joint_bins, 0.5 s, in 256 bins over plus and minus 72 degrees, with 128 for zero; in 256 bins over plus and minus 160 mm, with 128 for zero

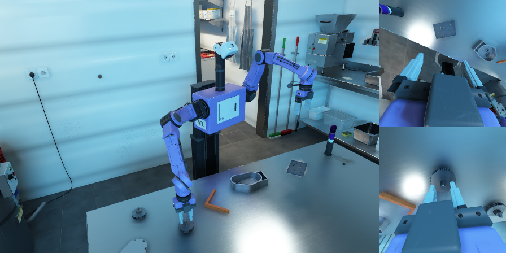R joints 123 59 10 61 -26 -70 14, 483 -627 69, 0 1 -100, -30 -95 -1, 36. L joints 163 1 7 86 24 -92 35, 513 204 383, 0 -1 -100, 1 -100 1, 94. Torso joints 715. Base. Camera 1233 -1113 964, -73 53 -43, 60 80 -5

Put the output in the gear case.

121 127 130 125 130 131 125 98 128 128 128 128 128 128 128 255 128 128 128 128
